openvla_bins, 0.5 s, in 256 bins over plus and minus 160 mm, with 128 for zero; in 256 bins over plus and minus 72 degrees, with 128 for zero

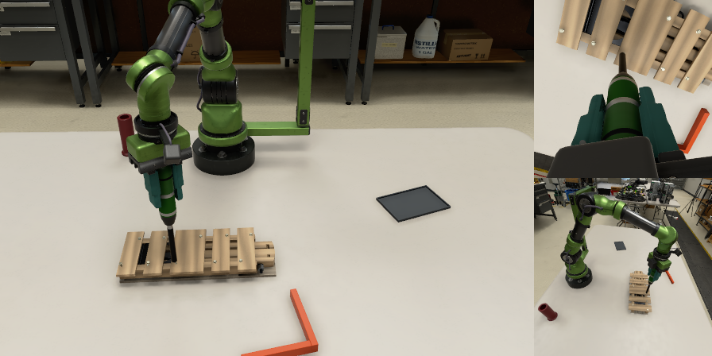R -180 30 885, -1 83 55, 81 -32 49, 31. Camera 723, 0 -83 -56

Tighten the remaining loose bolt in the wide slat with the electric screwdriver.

127 128 128 128 128 128 1
